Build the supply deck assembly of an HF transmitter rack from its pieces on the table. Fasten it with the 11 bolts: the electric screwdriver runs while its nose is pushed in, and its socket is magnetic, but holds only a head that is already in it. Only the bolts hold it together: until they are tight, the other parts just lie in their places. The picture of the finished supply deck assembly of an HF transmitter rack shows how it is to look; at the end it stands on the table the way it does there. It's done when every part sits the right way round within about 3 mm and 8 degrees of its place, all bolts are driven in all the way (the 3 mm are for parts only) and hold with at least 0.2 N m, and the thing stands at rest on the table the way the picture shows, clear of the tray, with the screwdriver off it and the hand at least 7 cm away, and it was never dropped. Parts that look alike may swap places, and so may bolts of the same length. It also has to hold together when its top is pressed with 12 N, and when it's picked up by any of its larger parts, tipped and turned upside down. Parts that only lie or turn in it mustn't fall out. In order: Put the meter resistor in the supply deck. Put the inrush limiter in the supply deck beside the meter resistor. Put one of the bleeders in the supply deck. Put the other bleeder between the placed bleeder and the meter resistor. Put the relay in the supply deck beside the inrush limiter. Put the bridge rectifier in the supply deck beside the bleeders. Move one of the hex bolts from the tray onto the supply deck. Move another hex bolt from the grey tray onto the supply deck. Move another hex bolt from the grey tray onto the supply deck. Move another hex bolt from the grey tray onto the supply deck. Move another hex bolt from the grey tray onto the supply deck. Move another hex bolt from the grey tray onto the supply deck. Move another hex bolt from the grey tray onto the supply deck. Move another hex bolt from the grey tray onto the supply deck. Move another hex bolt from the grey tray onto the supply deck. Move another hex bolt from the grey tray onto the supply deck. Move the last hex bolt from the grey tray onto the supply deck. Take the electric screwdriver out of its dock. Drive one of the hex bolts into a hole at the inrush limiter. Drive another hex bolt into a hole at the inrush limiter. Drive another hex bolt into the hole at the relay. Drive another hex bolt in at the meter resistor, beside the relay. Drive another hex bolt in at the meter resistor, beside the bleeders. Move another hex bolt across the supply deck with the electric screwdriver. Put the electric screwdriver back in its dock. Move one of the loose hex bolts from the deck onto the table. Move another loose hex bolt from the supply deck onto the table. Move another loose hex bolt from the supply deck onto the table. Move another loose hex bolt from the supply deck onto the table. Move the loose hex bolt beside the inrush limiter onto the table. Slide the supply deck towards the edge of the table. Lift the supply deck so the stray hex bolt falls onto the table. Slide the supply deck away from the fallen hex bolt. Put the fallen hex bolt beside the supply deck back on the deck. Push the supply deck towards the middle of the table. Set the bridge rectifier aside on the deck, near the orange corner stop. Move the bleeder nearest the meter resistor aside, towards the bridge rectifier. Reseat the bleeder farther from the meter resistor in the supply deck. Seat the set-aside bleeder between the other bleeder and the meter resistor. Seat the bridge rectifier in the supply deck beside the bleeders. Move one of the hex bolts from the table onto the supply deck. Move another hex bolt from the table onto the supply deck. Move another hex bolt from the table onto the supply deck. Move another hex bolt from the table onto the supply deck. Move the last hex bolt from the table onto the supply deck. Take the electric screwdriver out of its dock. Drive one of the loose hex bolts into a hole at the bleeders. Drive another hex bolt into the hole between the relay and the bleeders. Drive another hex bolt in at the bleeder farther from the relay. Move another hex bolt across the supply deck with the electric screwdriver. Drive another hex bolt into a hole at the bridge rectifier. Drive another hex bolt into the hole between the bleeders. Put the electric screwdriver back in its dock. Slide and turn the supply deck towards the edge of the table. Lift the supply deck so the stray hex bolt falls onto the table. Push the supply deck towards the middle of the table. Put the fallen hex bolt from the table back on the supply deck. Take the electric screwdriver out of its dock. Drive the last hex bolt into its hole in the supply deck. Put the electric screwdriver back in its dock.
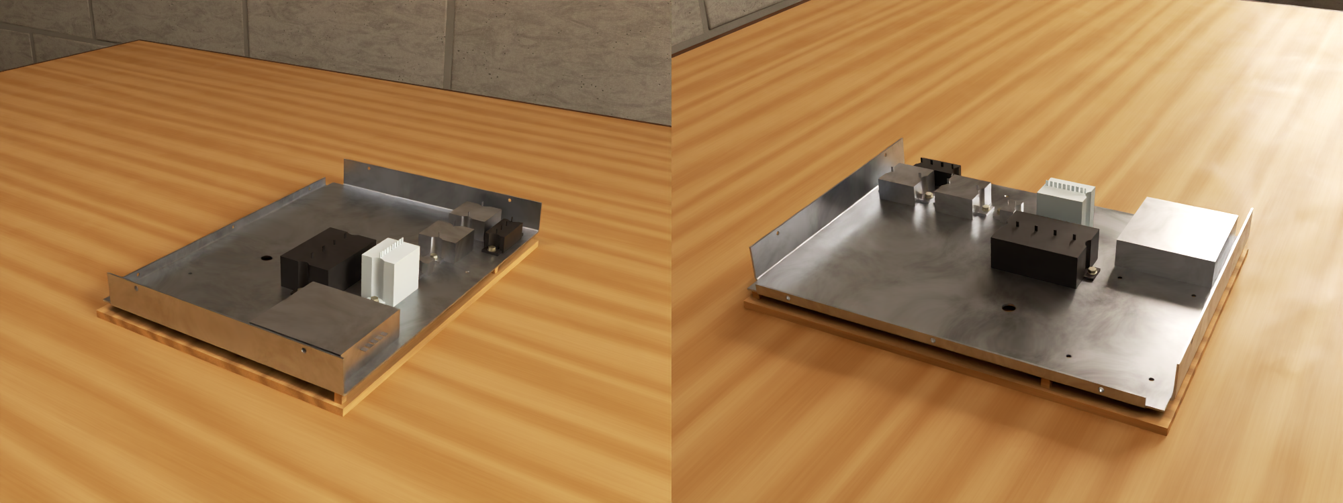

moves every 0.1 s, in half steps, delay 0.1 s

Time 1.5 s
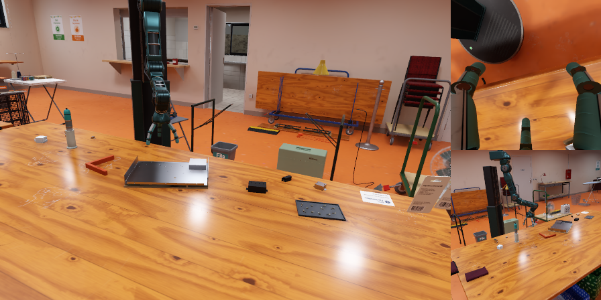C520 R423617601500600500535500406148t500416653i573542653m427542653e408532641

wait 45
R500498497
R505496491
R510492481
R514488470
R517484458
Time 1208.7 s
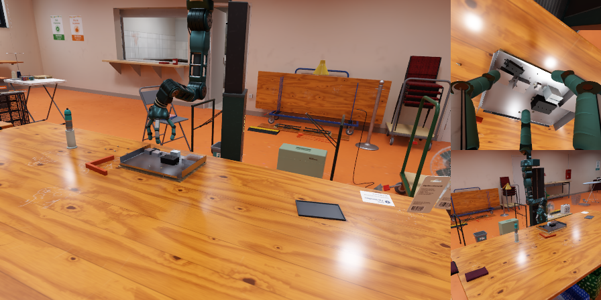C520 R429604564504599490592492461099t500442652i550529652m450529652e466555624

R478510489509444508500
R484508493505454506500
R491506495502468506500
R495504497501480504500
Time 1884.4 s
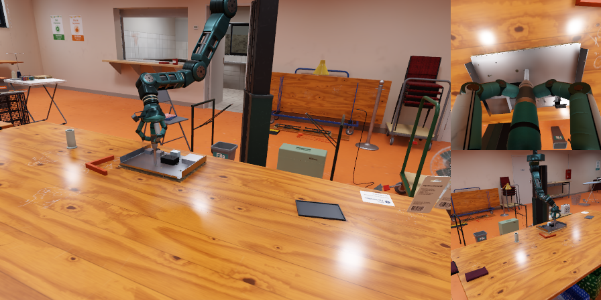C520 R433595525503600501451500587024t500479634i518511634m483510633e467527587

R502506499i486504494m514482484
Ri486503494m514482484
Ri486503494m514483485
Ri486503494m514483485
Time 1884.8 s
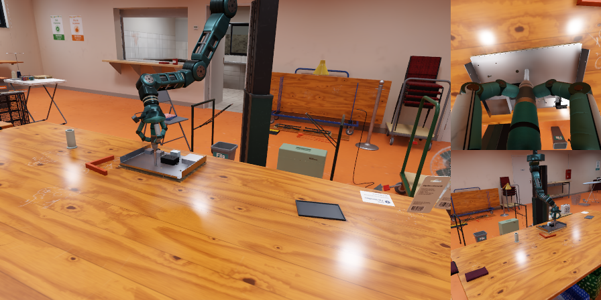C520 R433596525503600501451500587024t500479634i518511634m483510633e466527587

Ri486503494m514482484
Ri486503494m514482484
Ri486503494m514483485
Ri486503494m514483485
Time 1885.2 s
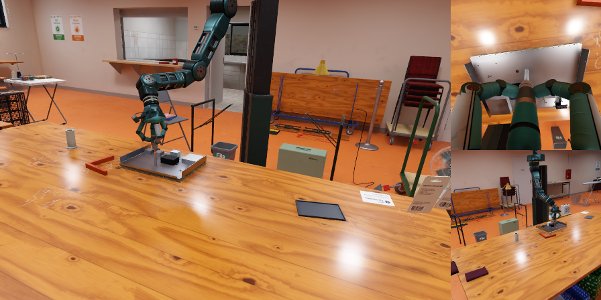C520 R433596525503600501451500587024t500479634i518511634m483510633e467527587

R506500498500508500500i486503494m514482484
R510500497500516500500i486503494m514482484
R515500496500518500500i486503494m514482484
R513500497499514498500i486503494m514482484
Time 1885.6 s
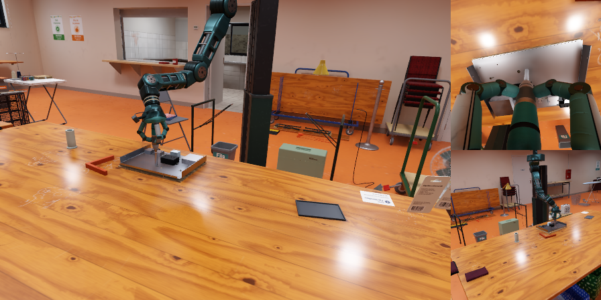C520 R434596524503600501457500590024t500479634i518511634m483510633e468528588

R509500498i486503494m514482484
Ri486503494m514482484
Ri486503494m514482484
Ri486503494m514483484
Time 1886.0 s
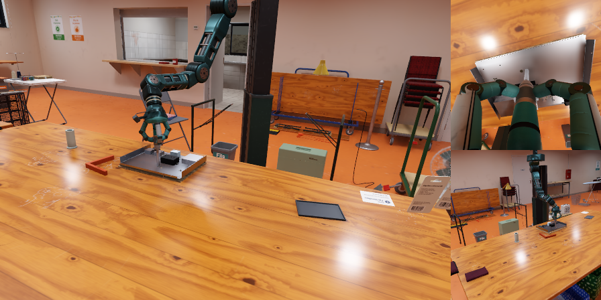C520 R436596524503600500461501592024t500479634i518511634m483510633e470529589

Ri486503494m514483484
Ri486503494m514482484
Ri486503494m514482484
R500498500i486503494m514482484
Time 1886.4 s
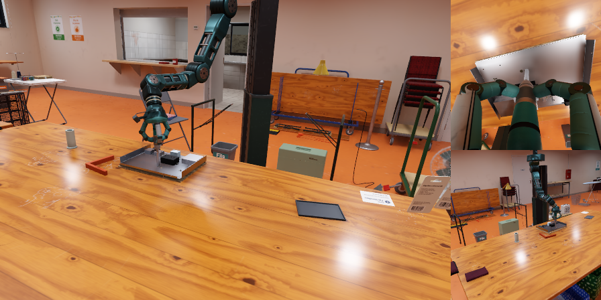C520 R436596524503600500461501592024t500479634i518511634m483510633e470529589

R502496499i486503494m514483484
Ri486503494m514482484
R500496500i486503494m514482484
Ri486503494m514482484
Ri486503494m514482484
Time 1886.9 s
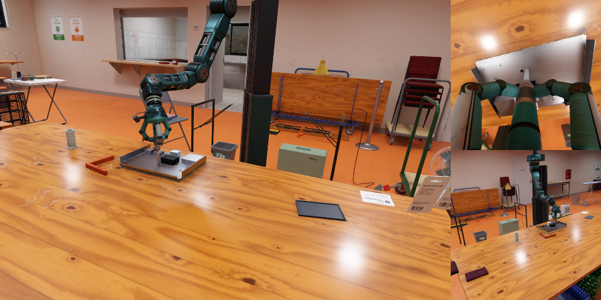C520 R436596524503600501461501592024t500479634i518511634m483510633e470529589

Ri486503494m514482484
Ri486503494m514482484
Ri486503494m514482484
Ri486503494m514482484
Ri486503494m514483484
Ri486503494m514483484
Ri486503494m515482484
Ri486503494m515482484
Ri486503494m514483485
Ri486503494m514483485
Ri486503494m514483485
Ri486503494m514483484
Ri486503494m514483484
Ri486503494m514483484
Ri486503494m514483485
R504500499503502503500i486503494m514483485
R507500496504502505500i486503494m514483484
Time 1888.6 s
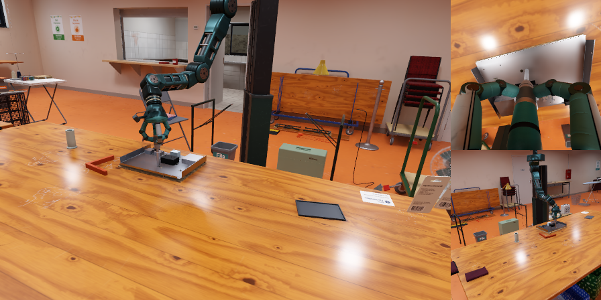C520 R436596524503600500461501592024t500479634i518511634m483510633e470529589

R511500494502500506500i486503494m514483484
R511498494502500506500i486503494m514483484
R512500495504500507500i486503494m514483484
R515500496503500510500i486503494m514483484
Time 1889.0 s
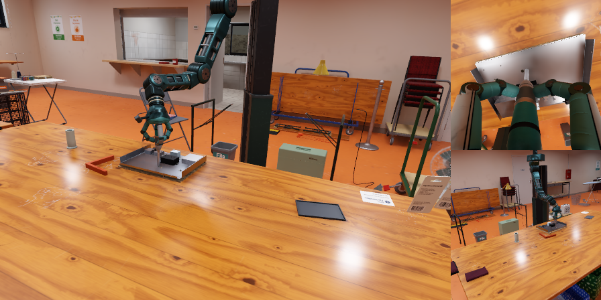C520 R438596523500600503462497592024t500479634i518511634m483510633e472529589

R515500496503500510500i486503494m514483484
R515500496503500510500i486503494m514483484
R512500495505500509500i486503494m514483484
R513502494505500509500i486503494m515483484
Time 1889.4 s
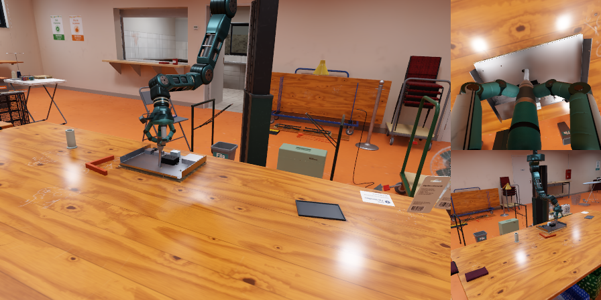C520 R440596522492600505463492592024t500479634i518511634m483510633e475530589

R513500494505500509500i486503494m515483484
R513500494503500510500i486503494m514483485
R512500495502500509500i486503494m514483485
R512500495504500507500i486503494m514483484
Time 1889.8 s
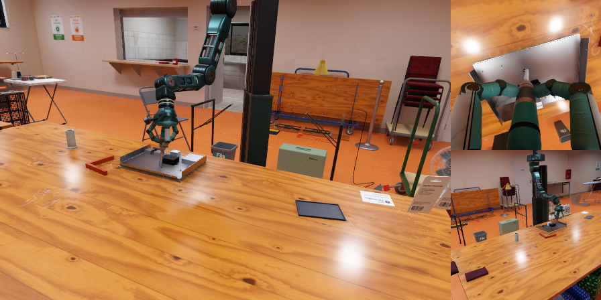C520 R443597520486599509463486592024t500479634i518511634m483510633e478531588

R510500497504500507500i486503494m515483484
R509500498502500506500i486503494m515483484
R506500501501500504500i486503494m514483484
R504498499i486503494m514483485
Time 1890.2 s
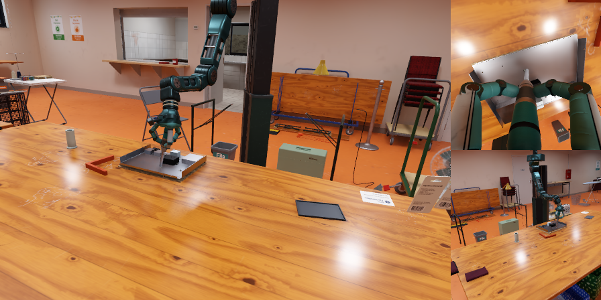C520 R445597520480597511464482592024t500479634i518511634m483510633e480531588

Ri486503494m514483484
R500496500i486503494m515483484
R500496500i486503494m515483484
R503496500i486503494m514483485
